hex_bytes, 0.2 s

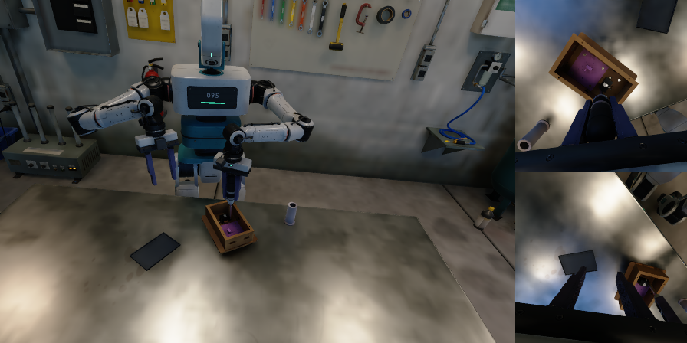R -279 626 841, 12 98 -17, 81 0 58, 60. L -38 699 862, 0 100 0, -96 0 28, 34. Base. Camera 855, 5 56 83, 100 -9 0

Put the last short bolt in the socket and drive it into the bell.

80080080080080080087280D7FC7FE800800800D00800800800
